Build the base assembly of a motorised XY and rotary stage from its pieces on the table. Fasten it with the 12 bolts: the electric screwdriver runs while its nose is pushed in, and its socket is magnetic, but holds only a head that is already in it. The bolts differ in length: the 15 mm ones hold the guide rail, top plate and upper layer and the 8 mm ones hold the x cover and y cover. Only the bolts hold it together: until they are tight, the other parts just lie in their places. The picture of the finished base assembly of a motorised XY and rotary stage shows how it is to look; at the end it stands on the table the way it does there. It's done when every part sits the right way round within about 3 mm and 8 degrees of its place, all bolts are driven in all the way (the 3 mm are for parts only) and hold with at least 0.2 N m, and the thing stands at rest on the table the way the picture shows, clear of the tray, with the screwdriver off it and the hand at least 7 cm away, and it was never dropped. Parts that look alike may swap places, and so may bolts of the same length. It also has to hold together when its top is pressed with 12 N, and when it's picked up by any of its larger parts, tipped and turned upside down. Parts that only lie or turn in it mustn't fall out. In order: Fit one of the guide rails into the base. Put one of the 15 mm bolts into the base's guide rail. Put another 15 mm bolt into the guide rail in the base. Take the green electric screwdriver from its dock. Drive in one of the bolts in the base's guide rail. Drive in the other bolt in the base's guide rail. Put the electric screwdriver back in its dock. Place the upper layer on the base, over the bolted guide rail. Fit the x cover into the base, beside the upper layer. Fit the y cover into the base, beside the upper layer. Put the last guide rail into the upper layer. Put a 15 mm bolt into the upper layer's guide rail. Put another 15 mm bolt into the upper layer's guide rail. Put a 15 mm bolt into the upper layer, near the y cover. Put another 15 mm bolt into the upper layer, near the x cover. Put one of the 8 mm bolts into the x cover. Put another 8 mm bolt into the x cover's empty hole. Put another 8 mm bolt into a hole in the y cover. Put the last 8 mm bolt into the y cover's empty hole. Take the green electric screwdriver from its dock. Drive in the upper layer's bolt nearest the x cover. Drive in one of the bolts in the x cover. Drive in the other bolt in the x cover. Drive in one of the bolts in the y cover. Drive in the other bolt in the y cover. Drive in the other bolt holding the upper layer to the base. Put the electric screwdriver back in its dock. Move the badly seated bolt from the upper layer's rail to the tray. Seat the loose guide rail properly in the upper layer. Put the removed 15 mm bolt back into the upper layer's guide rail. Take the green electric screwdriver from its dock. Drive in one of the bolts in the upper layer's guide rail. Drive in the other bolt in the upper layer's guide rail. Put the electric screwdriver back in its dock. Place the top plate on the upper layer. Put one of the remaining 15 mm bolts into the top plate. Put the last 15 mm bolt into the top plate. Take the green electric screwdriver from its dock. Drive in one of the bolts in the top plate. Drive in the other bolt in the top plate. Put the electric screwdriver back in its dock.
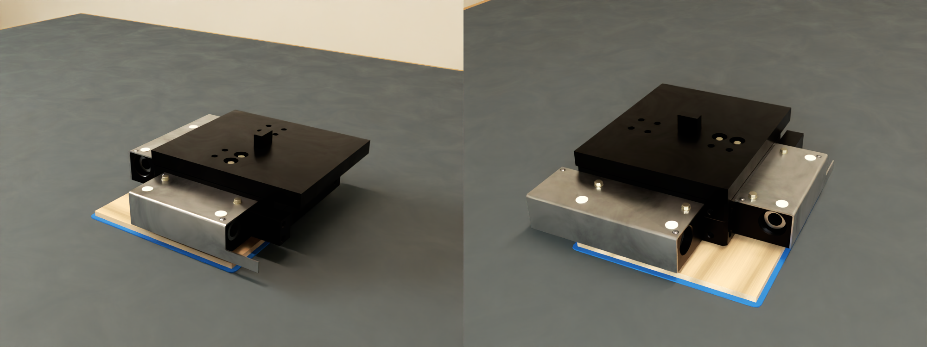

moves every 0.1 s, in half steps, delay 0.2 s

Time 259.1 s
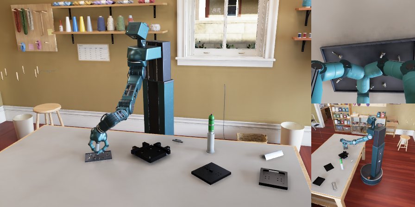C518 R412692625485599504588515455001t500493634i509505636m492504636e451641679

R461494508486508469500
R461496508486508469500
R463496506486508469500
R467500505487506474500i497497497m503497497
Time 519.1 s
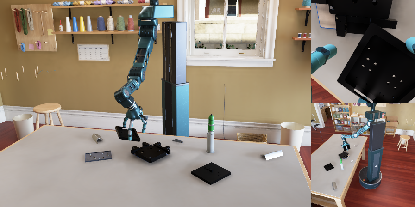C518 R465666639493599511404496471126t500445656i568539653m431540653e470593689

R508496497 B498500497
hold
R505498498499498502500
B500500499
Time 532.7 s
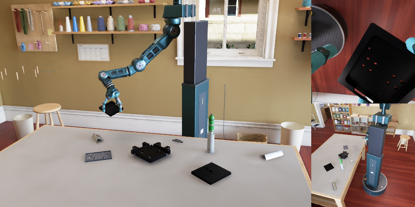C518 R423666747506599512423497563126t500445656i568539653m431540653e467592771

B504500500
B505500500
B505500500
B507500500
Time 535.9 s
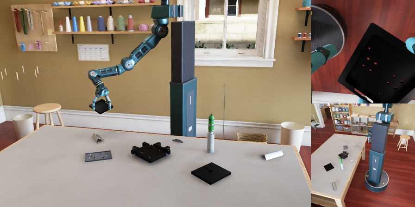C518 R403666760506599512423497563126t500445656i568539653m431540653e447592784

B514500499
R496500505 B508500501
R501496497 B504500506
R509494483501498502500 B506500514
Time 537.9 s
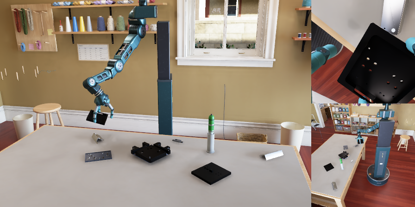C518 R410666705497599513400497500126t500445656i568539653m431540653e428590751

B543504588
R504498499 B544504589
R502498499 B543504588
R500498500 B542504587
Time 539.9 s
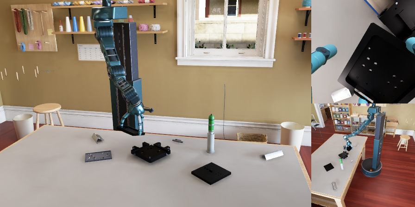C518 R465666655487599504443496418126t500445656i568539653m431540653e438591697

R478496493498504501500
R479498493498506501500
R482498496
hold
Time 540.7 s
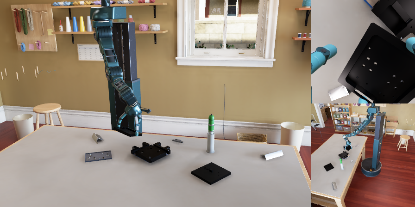C518 R461666652488599505442496419126t500445656i568539653m431540653e435592695

R497496499
R497498499
R500500500500500500500 B500500500
hold
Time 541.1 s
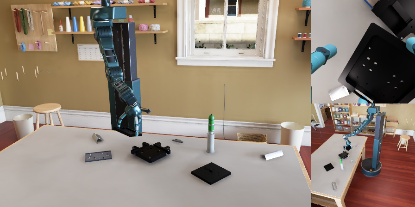C518 R461666652488599505441497419126t500445656i568539653m431540653e435592695

hold
hold
hold
hold
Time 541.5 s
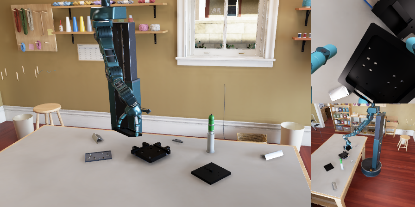C518 R461666652488599505441497419126t500445656i568539653m431540653e435592694

hold
hold
hold
R500502509501502497500
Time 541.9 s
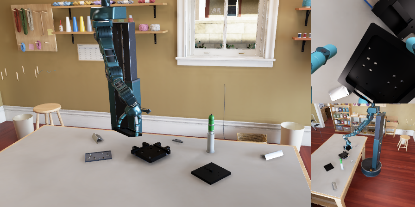C518 R461666652488599505441497419126t500445656i568539653m431540653e435592694

R502510521502506495500
R505522538505510488500
R509530554507514483500
R512538564509518478500
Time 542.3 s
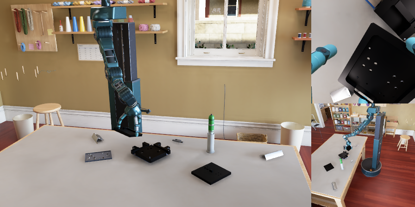C518 R461667654490599506440499420126t500445656i568539653m431540653e434594696

R514542569510520475500
R513542563509518478500
R511540553506516481500
R507538537504510487500
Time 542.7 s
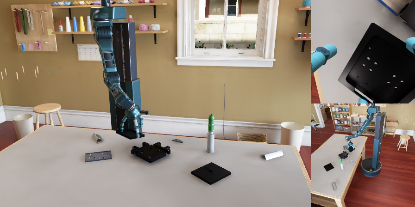C518 R464675666506599513432513428126t500445656i568539653m431540653e428605707

R504536522503506492500
R500534509
R499532503
R500522500500500500500
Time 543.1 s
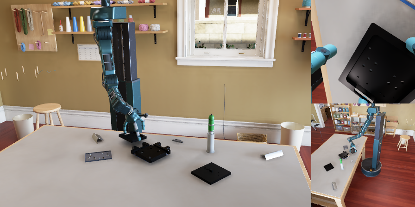C518 R466683674517597516428523435126t500445656i568539653m431540653e425609713

R500510500
hold
hold
hold
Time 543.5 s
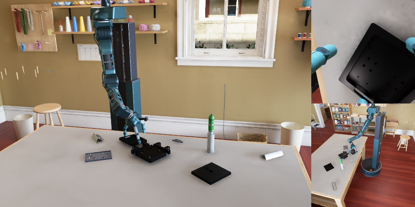C518 R467688675518597517428524435126t500445656i568539653m431540653e425608711

hold
hold
hold
hold
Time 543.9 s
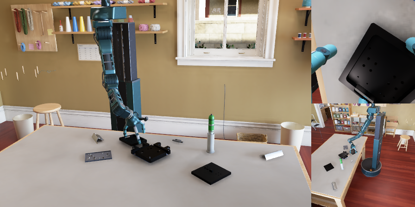C518 R466688675518597517428524435126t500445656i568539653m431540653e425608711

hold
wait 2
R500500500
hold
hold
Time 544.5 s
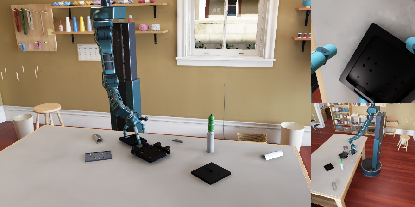C518 R466688675518597517428524435126t500445656i568539653m431540653e425608711

hold
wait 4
Rt500494500i476486504m524486504
R497498499t500479498i493496502m508496502
Rt500470494i508505497m493504497
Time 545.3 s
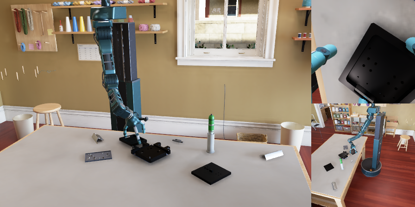C518 R466688675518597517428524435126t500445656i568539653m431540653e425608711

Rt500472492i512507495m489506495
Rt500482494i512507494m488507494
Rt500492497i507504496m493504496
R501500502t500497499i502501499m498501499
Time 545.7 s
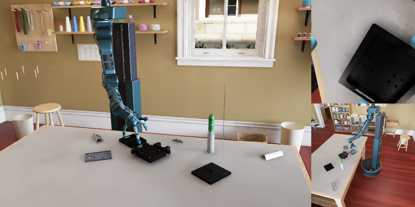C518 R466688674518597516428524435148t500413650i577544650m423544650e425608711

Rt500499499
hold
hold
hold
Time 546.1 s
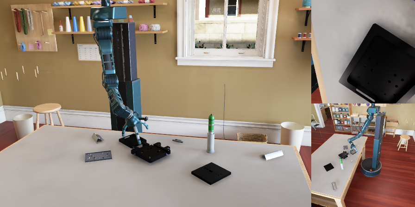C518 R466688675517597516428524435148t500407648i581547648m419547647e425608711

Ri499500500
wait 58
R500490500
R500470500
R497454499500492500500
R487450497498476501500
R479462484491458500500
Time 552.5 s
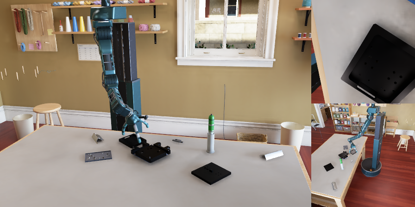C518 R466684675517597516428524435148t500407647i580546648m420546648e425609712

R478486460479448499500
R481504445471444501500
R483510444470440502500
R482510451471440505500
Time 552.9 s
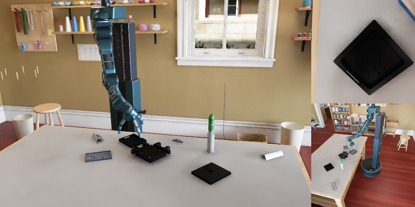C518 R462678669514598511451516414148t500407647i580546648m420546648e426607709

R480508461472440507500
R479506466474438506500
R476502470477436507500
R476500474479436508500
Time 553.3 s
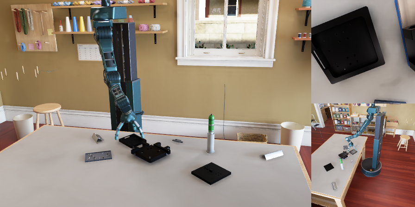C518 R458680659509599496491496400148t500407647i580546648m420546648e430602703

R476500478482436509500
R474496484485436510500
R471494487487436513500
R468492494489436514500
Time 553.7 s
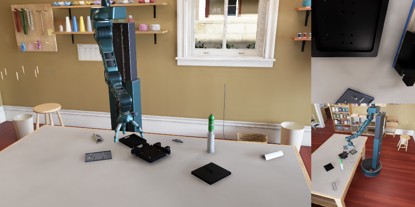C518 R453681653509599486537484408148t500407647i580546648m420546648e431602704

R466490499495436516500
R461488506500436518500
R455484513504436521500
R452482524506438521500
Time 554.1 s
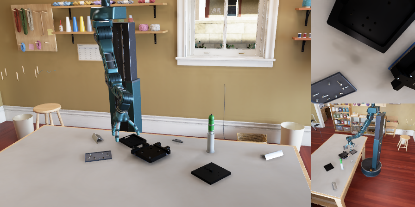C518 R446679652506598484575485436148t500407647i580546648m420546648e430606709

R446480536512438521500
R442480549519440520500
R435480563527442518500
R438484560524442513500
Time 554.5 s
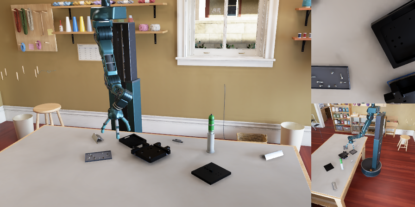C518 R435675658498600491597499474148t500407647i580546648m420546648e428611718

R446488536516440505500
R455492513509436500500
R460494500504434500500
R460494495504432498500
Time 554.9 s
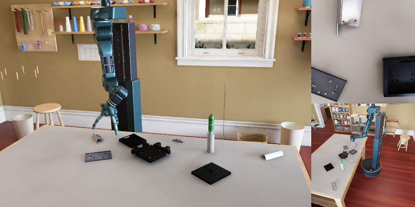C518 R423671667492600503598507516148t500407647i580546648m420546648e422617729

R462494495503432496500
R462494495503434496500
R462494495501434497500
R462494495501434497500
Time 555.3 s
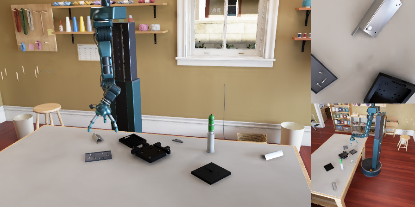C518 R415670667493600502579504561148t500407647i580546648m420546648e416619738

R464494495503438496500
R469496495503448496500
R475496495502460499500
R483498497500474500500
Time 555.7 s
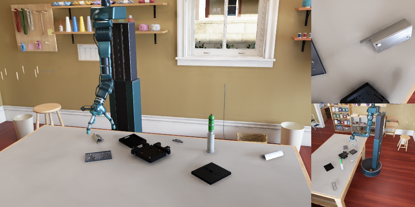C518 R408669665495600501545501589148t500407647i580546648m420546648e413621745

hold
hold
R500500500500500500500
hold
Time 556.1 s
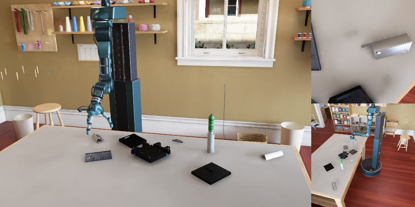C518 R405669665495600501531500595148t500407647i580546648m420546648e412621746

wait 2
R498500501 B500500497
R494500501500502500500 B500500491
R486500503500504500500 B500500482
R478500505500506500500 B500500473
R471500506500508500500 B500500464
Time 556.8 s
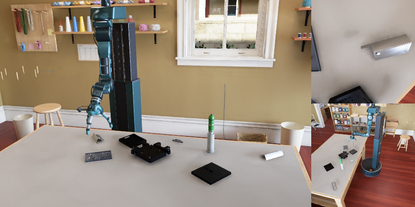C518 R404669665495600501532500595148t500407647i580546648m420546648e412621747

R470500508500508500500 B500500457
R472500507500508500500 B500500450
R473500510500508500500 B500500443
R475500510500506500500 B500500436
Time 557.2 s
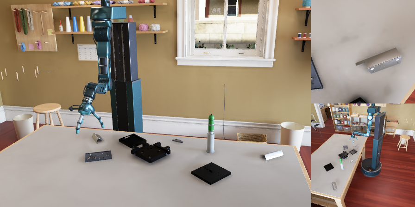C518 R389669669496600502545500589148t500407647i580546648m420546648e409621748

R478500511500506500500 B500500431
R480498511500506500500 B500500426
R483500511501506501500 B500500421
R485500510500504503500 B500500418
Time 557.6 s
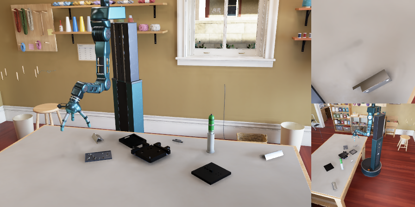C518 R366669679497600503564500577148t500407647i580546648m420546648e404621751

R488500511499504502500 B500500415
R491500508 B500500413
R493500507500502500500 B500500412
B500500412
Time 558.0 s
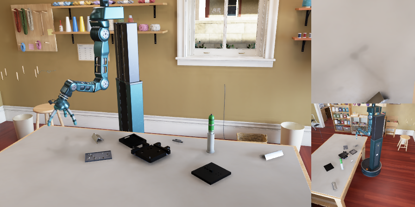C518 R344669697497600503582501557148t500407647i580546648m420546648e400621756

R498500504500502500500 B500500412
B500500413
B500500415
R503498497 B500500418
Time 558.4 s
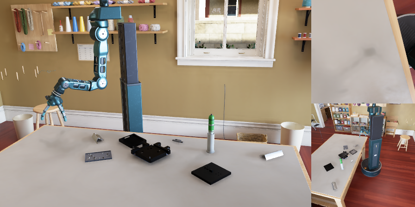C518 R327669720498600504594501534148t500407647i580546648m420546648e397621762

R504498491500498500500 B500500422
R504500487500496500500 B500500426
R504500486500496500500 B500500432
R503500482500494500500 B500500438
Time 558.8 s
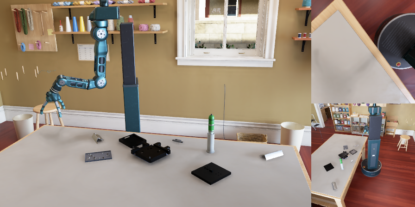C518 R317669743499600504599501511148t500407647i580546648m420546648e396621768

R504500480500494500500 B500500444
R503500478500494500500 B500500451
R504500476500494500500 B500500459
R503500474500494500500 B500500467
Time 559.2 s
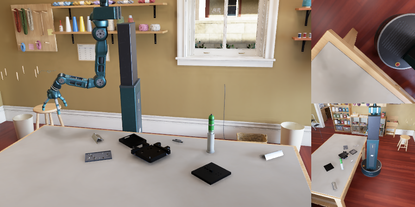C518 R314669758499600504600501497148t500407647i580546648m420546648e395621773

R502500471500492500500 B500500475
R502500471500492500500 B500500483
R503500471500492500500 B500500491
R503500471500492500500 B497500498
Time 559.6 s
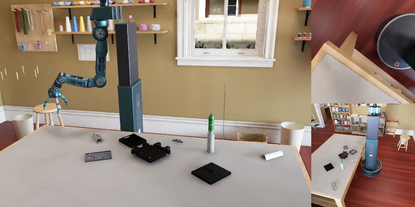C518 R314669764500600505600501491148t500407647i580546648m420546648e395621775

R503500473500494500500 B490500501
R503500481500496500500 B479500501
R506498489 B468500500
B459500500
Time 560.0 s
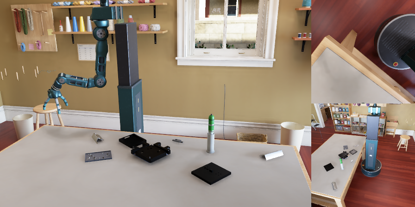C518 R315669760500600505600500495148t500407647i580546648m420546648e396621774

B451500501
B443500501
B437500501
B432500500
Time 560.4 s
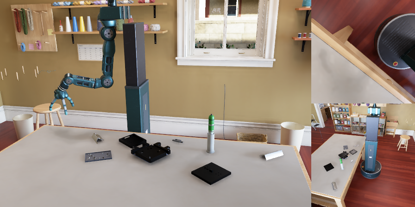C518 R330669754500600505600501496148t500407647i580546648m420546648e411621770

B429500500
B427500500
B427500500
B428500500
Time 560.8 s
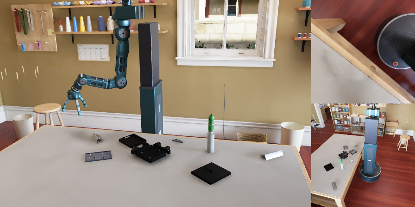C518 R357669748500600505600501496148t500407647i580546648m420546648e437621764

B431500500
B436500500
B442500500
B449500500
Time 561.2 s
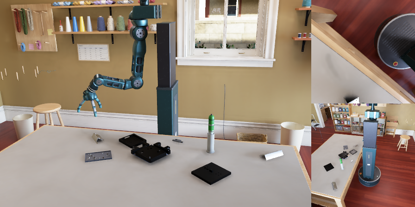C518 R386669741499600505600501496148t500407647i580546648m420546648e466621756

B457500501
B466500501
B476500500
B487500500
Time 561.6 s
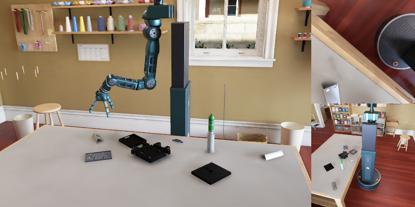C518 R407669735499600505600501496148t500407647i580546648m420546648e487621751

B495500502
R495502497500498498500 B500500509
R497502486500494498500 B501500521
R505500471500492500500 B501500534
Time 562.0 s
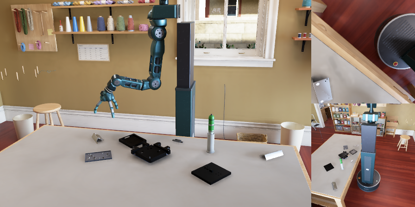C518 R414669733499600505600501496148t500407647i580546648m420546648e494621749

R510498460500490502500 B500500546
R513498458500490500500 B500500555
R512500461500490500500 B500500564
R512500467500490500500 B500500572
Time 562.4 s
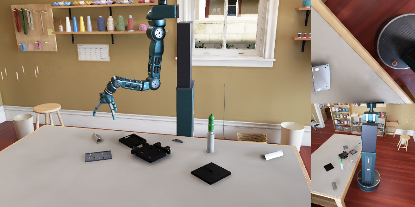C518 R415669719499600505600501510148t500407647i580546648m420546648e493621747

R510500472500490500500 B500500578
R511500476 B500500581
R512500483498496500500 B500500583
R508500489498496500500 B500500583
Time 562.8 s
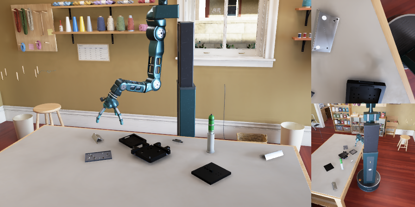C518 R426669693497600505593501536148t500407647i580546648m420546648e493621740

B500500581
R499500502500500500500 B500500577
R495500507500502500500 B500500573
R489500511500504500500 B500500565
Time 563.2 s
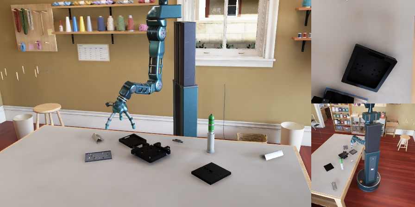C518 R444669670497600503581501559148t500407647i580546648m420546648e496621734

R482500514500506500500 B500500556
R477500517500508500500 B500500545
R472500521500508500500 B500500534
R469500523500510500500 B500500522
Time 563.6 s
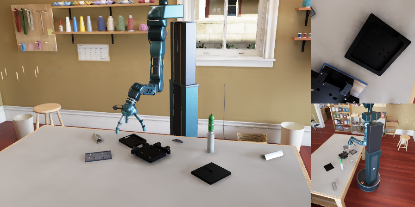C518 R458669659496600503570501571148t500407647i580546648m420546648e499621730

R468500524500512500500 B500500510
R467500524500512500500
R471500521500508500500
R481500514500506500500
